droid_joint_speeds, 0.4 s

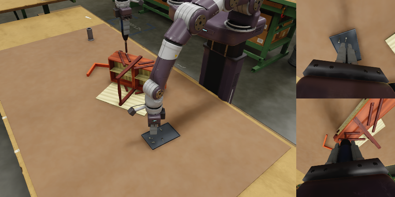R joints 10 19 18 119 0 24 1, 373 -242 310, -1 0 -100, 18 98 0, 34. L joints 1 75 19 59 0 27 146, 525 196 56, 0 0 -100, -55 -84 0, 8. Torso joints 849. Base. Camera 944 729 802, -45 -62 -64, -80 59 0

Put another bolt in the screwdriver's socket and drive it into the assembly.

[0.01, 0.04, 0.03, -0.01, 0.00, -0.05, -0.01, 1.00, 0.00, 0.01, 0.00, -0.01, 0.00, 0.00, 0.00, 0.91, 0.000, 0.000, 0.000, 0.000]
